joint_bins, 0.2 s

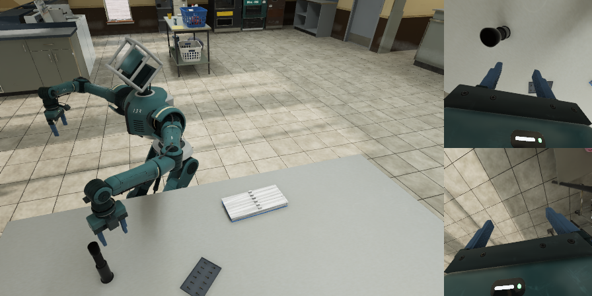R joints 109 72 -91 113 -78 103 -97, 391 -336 261, 0 0 -100, 64 77 0, 110. L joints 99 57 -88 54 -92 101 -96, 524 519 240, 0 0 -100, -100 4 0, 64. Torso joints 346. Base. Camera 679 1179 999, -59 -57 -57, -69 72 0

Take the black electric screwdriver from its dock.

128 128 128 128 128 128 128 255 128 128 128 127 128 128 128 148 128 151 115 128
